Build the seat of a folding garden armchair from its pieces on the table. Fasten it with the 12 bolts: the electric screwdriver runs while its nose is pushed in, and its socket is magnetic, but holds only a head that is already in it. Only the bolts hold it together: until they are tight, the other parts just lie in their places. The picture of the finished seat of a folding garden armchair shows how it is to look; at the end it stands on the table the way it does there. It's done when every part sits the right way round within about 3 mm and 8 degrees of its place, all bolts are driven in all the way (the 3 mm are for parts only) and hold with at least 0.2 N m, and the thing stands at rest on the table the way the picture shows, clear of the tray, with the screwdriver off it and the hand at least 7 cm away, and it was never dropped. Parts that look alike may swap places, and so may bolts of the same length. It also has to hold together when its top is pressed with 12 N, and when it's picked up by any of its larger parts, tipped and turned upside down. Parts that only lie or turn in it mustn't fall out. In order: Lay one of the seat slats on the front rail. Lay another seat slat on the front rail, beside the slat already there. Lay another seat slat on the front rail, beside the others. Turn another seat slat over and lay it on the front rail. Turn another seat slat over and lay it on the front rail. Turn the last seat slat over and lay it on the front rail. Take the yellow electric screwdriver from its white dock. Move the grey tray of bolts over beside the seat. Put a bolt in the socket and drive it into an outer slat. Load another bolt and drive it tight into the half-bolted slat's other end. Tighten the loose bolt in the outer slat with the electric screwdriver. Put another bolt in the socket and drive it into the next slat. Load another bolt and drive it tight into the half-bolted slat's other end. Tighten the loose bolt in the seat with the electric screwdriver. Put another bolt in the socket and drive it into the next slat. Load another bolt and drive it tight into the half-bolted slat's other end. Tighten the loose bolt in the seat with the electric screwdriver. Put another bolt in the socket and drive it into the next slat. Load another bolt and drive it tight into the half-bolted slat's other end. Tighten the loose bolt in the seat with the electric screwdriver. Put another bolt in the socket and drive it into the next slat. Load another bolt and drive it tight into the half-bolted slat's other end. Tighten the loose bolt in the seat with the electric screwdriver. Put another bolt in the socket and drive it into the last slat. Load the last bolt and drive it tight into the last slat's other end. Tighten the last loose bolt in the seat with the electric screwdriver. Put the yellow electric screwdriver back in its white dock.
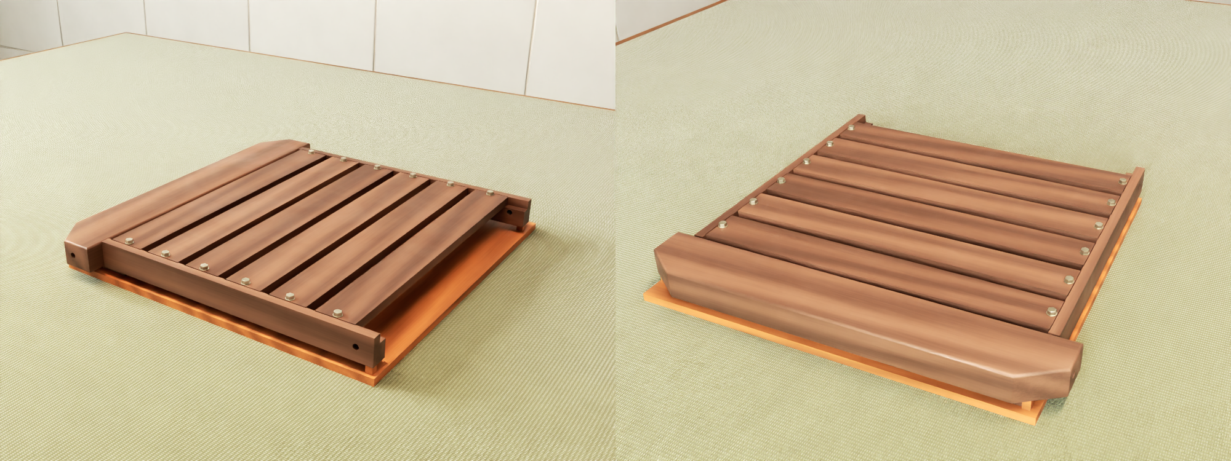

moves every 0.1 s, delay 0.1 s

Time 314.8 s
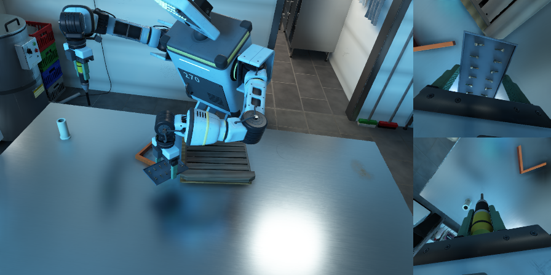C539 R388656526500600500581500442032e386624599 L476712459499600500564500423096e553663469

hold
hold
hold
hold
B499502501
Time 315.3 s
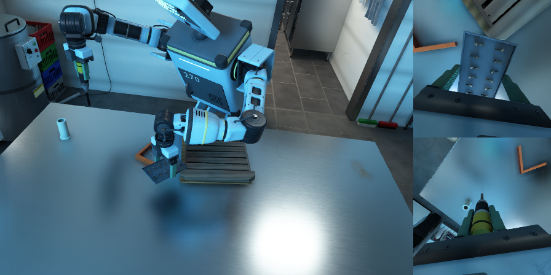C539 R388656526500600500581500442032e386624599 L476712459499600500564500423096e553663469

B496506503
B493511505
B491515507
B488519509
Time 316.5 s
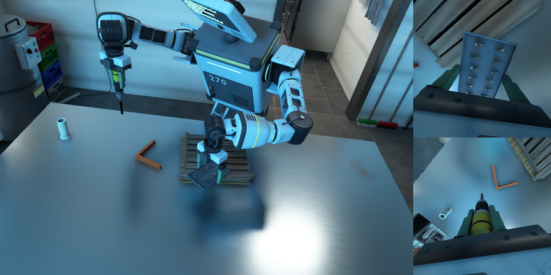C539 R432656512500600500587500450032e422624585 L526712455499600500571500430096e601663472

B476538518
B475538519
B476538519
B476537518
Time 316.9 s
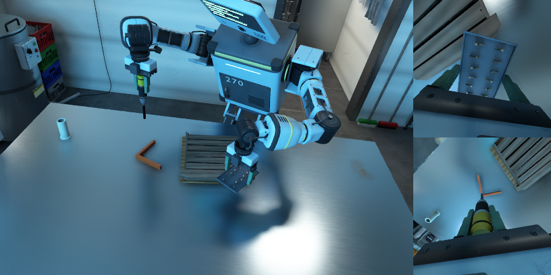C539 R460656506500600500590500456032e443624579 L557712454499600500575500434096e628663475

B477536517
B478534516
B480532515
B482529514
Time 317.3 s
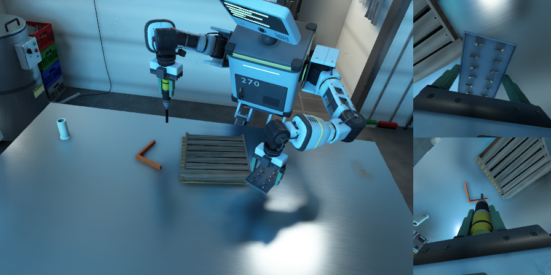C539 R481656502500600500592500460032e461624574 L581712455499600500578500438096e651663480

B483526513
B485523512
B487520510
B490516507
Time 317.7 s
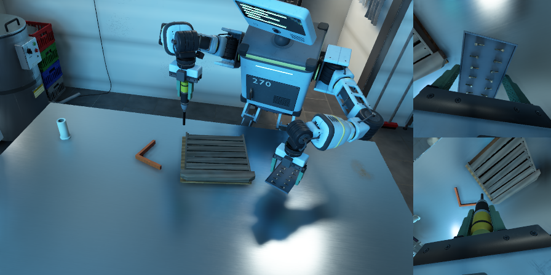C539 R495656500500600500593500463032e475624571 L596712457499600500580500440096e668663484

B493512505
B496508504
hold
hold
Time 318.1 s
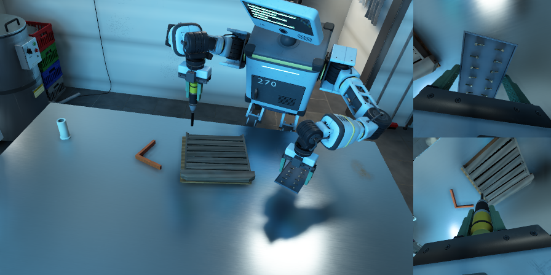C539 R500656499500600500593500464032e479624570 L602712457499600500581500441096e673663485

hold
hold
hold
hold
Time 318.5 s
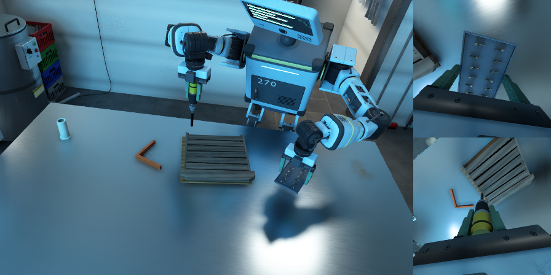C539 R500656499500600500593500464032e479624570 L601712457499600500581500441096e673663485

hold
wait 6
L500498501
L501505501
L502514500
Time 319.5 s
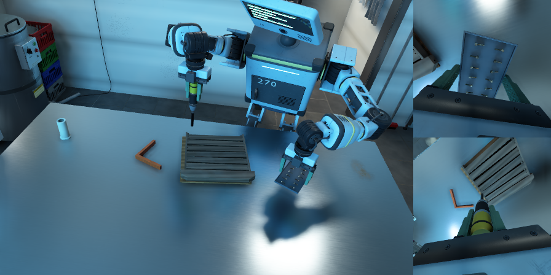C539 R500656499500600500593500464032e479624570 L601713457499600500581500441096e673663485

L504524500
L504529501
L504528501
L502522501
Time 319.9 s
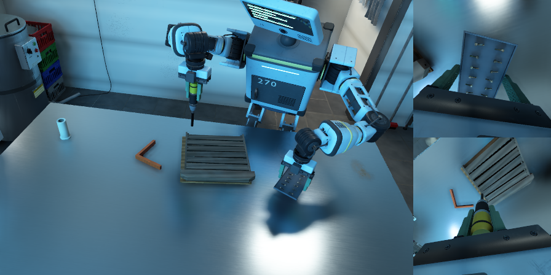C539 R500656499500600500593500464032e479624570 L603725457499600500581500441096e674669487

L501518500
L500515501
L499509501
L499504501
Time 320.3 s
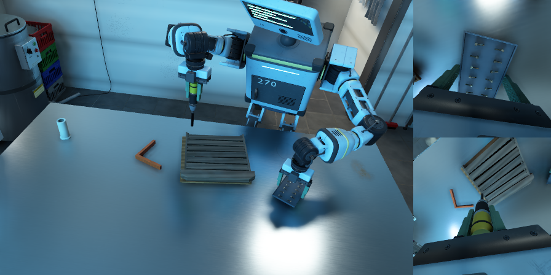C539 R500656499500600500593500464032e479624570 L603733457499600500581500441096e674673487

L500502500
L500502500
L500502501
L500501501
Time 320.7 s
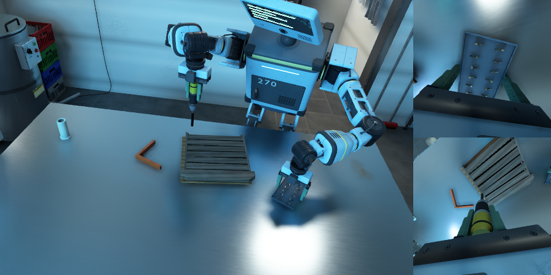C539 R500656499500600500593500464032e479624570 L603736457500600500581500441096e673674488

L500501501
hold
hold
hold
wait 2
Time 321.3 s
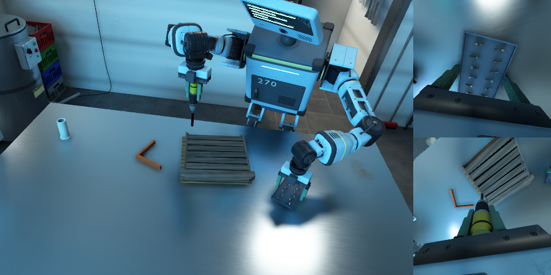C539 R500656500500600500593500464032e479624570 L603736457500600500581500441096e673674488

hold
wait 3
L500501501500500500514
L500504501
Le501498499
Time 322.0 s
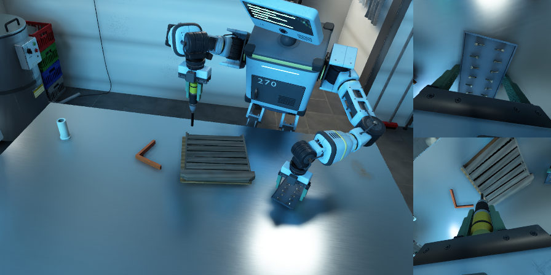C539 R500656500500600500593500464032e479624570 L603736457500600500581500441108e673674488

hold
L501503500
hold
hold
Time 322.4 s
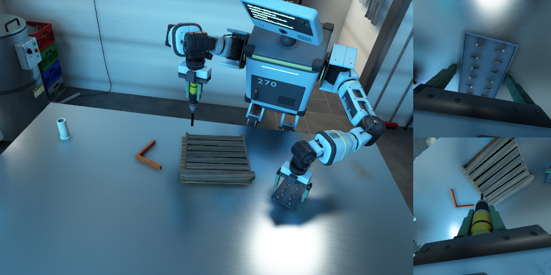C539 R500656500500600500593500464032e479624570 L603736457500600500581500441109e673673487

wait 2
L501497500
L501488500500500500495
L501481497500493500500
L501480495500482500495
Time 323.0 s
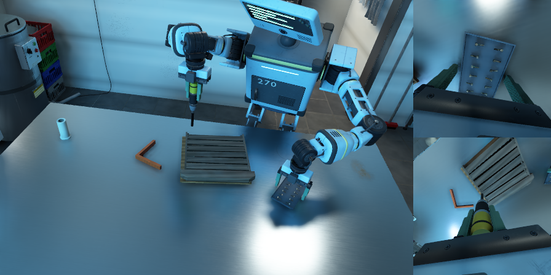C539 R500656500500600500593500464032e479624570 L603732457500600500583500444104e674672487

L501484492500470500500
L502491489500461500495
L502496488500455500500e496499500
L502498488500454500495
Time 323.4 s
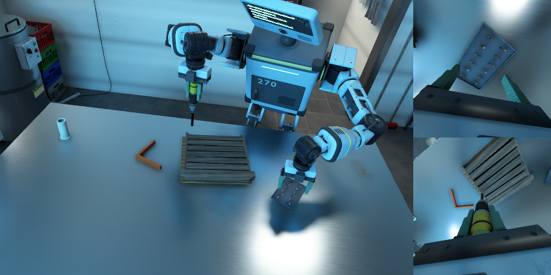C539 R500656500500600500593500464032e479624570 L604727453500600500600500495096e673671487

L502497487500453500500
L503499488500453500495
L502498488499456500500e496500499
L501500490500460500495
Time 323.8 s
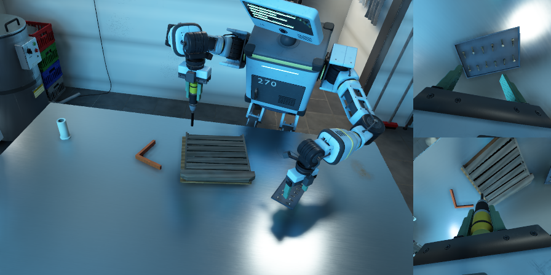C539 R500656500500600500593500464032e479624570 L605726447500600500581500559086e671671487

L501503492500470500500
L501509495500483500495
L501509497499492500500
L500505499499497500495
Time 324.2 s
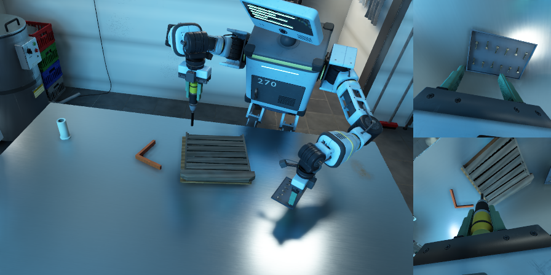C539 R500656500500600500593500464032e479624570 L605729444500600500559500581071e669673487

hold
L500500501500501500495
hold
L500500500500500500495
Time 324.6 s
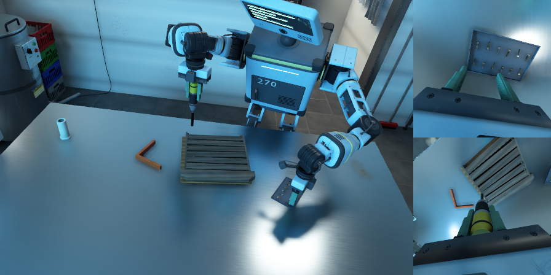C539 R500656500500600500593500464032e479624570 L605729445500600499559500581066e669673487

hold
L500500500500500500495
hold
L500499500500500500495
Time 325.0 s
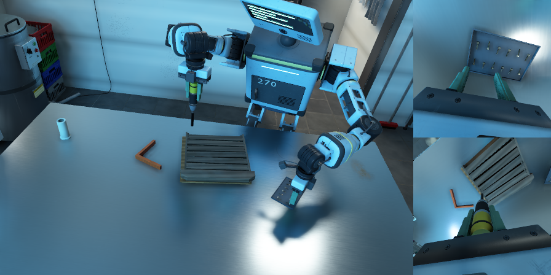C539 R500656500500600500593500464032e479624570 L605729445500600499559500581056e669673487

hold
L500500500500500500495
hold
L500500500500500500495
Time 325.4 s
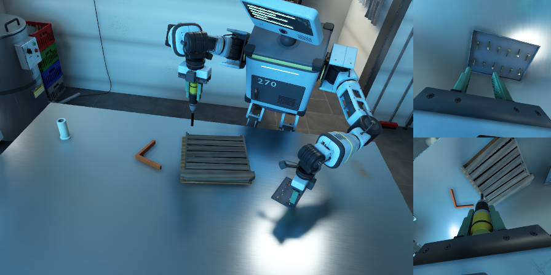C539 R500656500500600500593500464032e479624570 L605729445500600499559500581041e669673487

hold
L500500500500500500495
hold
L500500501500500500495
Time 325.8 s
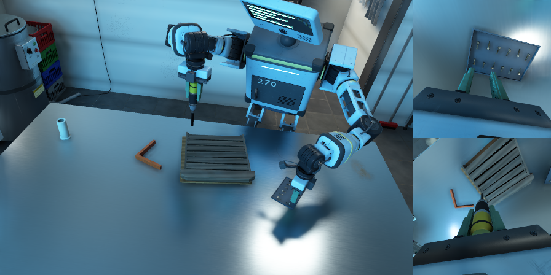C539 R500656500500600500593500464032e479624570 L605729444500600499559500581036e669673487

hold
L501500500500500500495
hold
L500500500500500500495
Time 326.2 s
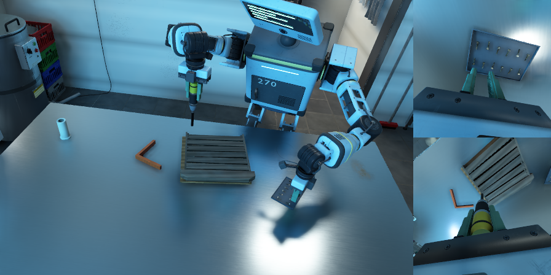C539 R500656500500600500593500464032e479624570 L605729445500600499559500581026e669673487

hold
L500500500500500500495
hold
L500500500500500500496
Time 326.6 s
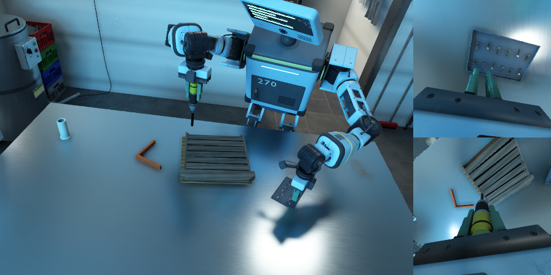C539 R500656500500600500593500464032e479624570 L605729445500600499559500581012e669673487

hold
hold
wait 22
L500503501
L499508502500500501500
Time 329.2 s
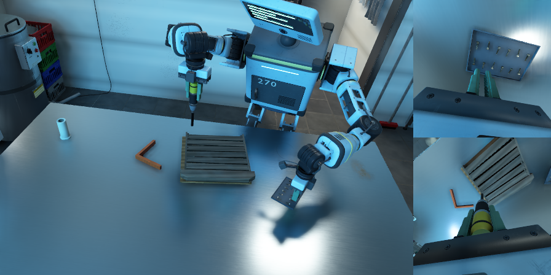C539 R500656500500600500593500464032e479624570 L605730445500600499559500581012e669674487

L498511502
L498511501
L499509501
L500508501
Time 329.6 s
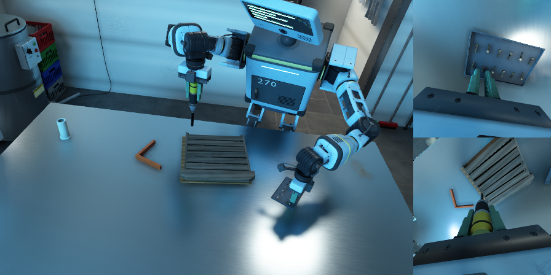C539 R500656500500600500593500464032e479624570 L604734445499600500559501581012e669676488

L500504500
hold
hold
L500500500500500500497
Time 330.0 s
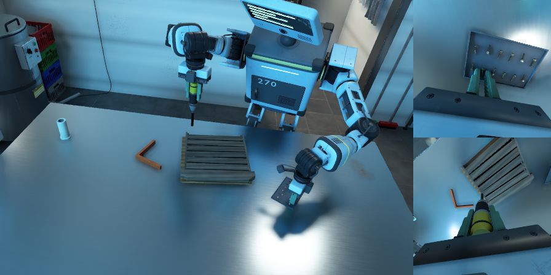C539 R500656500500600500593500464032e479624570 L604735445499600500559501581012e669676488

L500500500500500500504
L500500500500500500504
L500500500500500500504
L500500500500500500504
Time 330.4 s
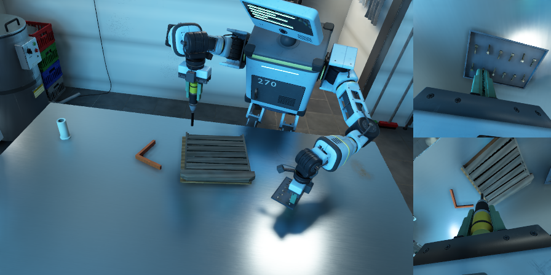C539 R500656500500600500593500464032e479624570 L604735445499600499559501581002e669676488

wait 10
R507500500 L500495501
R517501499 L500486501
R529502497 L494480510504500506500e507492499
R540503495 L485479523510499514500
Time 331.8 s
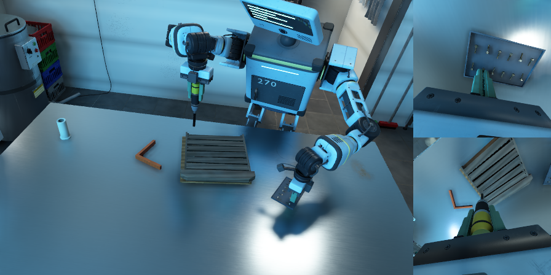C539 R506657499500600500593500464032e481624568 L603730447496600501559501581002e670674488

R547504494 L478481536515499522500
R549506495 L473484546520499528500
R550505496e519496481 L470483550522499532500
R550505496 L470482552522499533500
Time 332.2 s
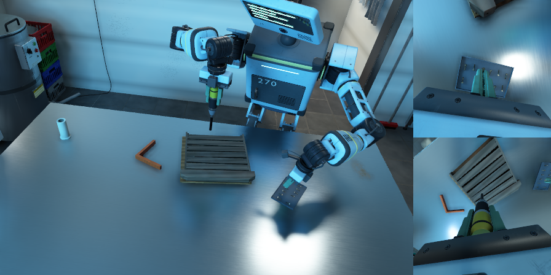C539 R524659497500600500593500464032e487623560 L594723462466591523558501582002e679682491

R550505497 L472480552522499533500e522532521
R549505499 L474477551523499534500
R549506501e524495482 L476477551523499533500
R549506503 L479479549521499532500
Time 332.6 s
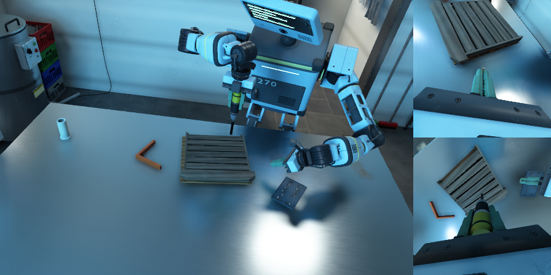C539 R548662495500600500593500464032e497621551 L581713487427548548556501583002e686696501

R549505505 L484482539517499526500
R549505505 L489488526512499518500
R544505504e527496486 L494493514507499510500
R536505503 L498498506503500504500
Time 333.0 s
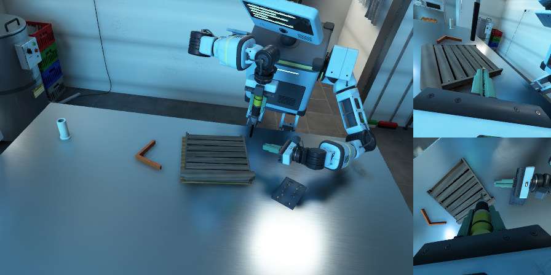C539 R566664497500600500593500464032e509620544 L577708499417517553554501584002e687707511

R524506502
R513509501
R505508500 L499500500500500500500
hold
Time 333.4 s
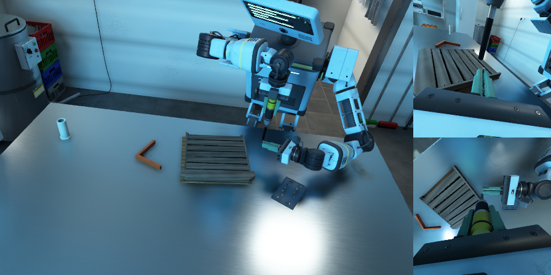C539 R576668497500600500593500464032e513621542 L576707499417515554554500584002e687707511

hold
hold
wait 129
R500499501
R501501502
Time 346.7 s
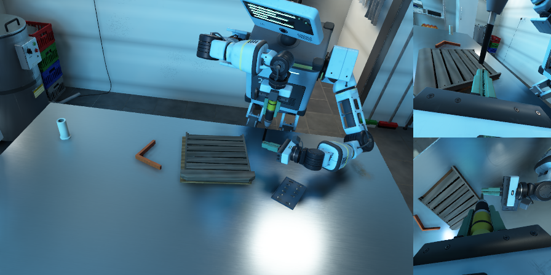C539 R576668497500600500593500464032e513621542 L576707499417515554554500584002e687707511

R503502503
R503503504
R503503504
R501503503
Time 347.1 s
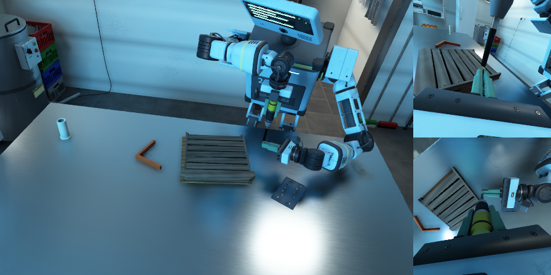C539 R577670499500600500593500464032e513622542 L576707499417515554554500584002e687707511

R500503501
R500502499
R501501498
hold
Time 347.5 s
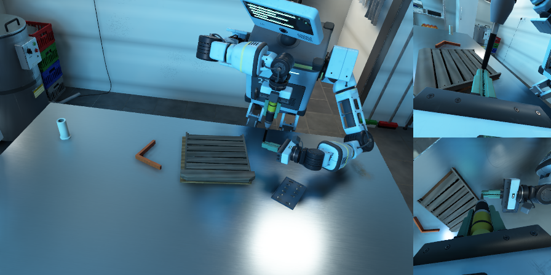C539 R577671499500600500593500464032e513623541 L576707499417515554554500584002e687707511

R502499501
R501499502
R500499502
R499499502
